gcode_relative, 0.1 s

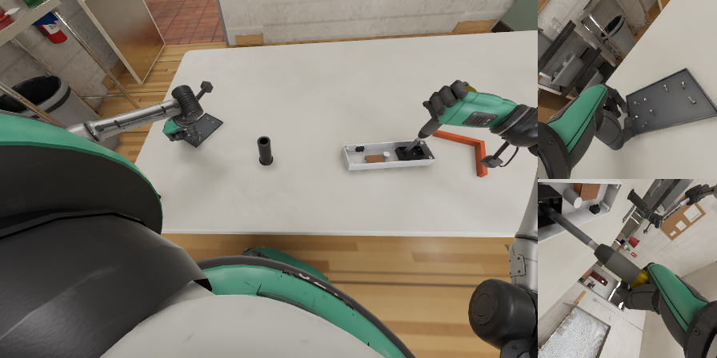R 653 -151 191, 86 50 -4, -50 86 -8, 0, tips 35 63 103, 19 36 71, 6 35 70, -9 31 65, -21 30 63. L 386 503 21, 0 3 -100, 3 -100 -3, 2, tips 17 -35 106, 18 -59 108, 7 -43 74, -10 -40 66, -22 -39 60. Base. Head 26 54. Camera 125 32 499, 41 25 -88, 43 -90 -6

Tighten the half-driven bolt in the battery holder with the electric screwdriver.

T1 G91 G1 X-0.5 Y0.5 Z-0.7
T1 M100 (index) 1.6 0.0 0.0
T2 G91 G1 X0.0 Y0.0 Z0.0 A0.0 B0.0 C0.0 S1.9
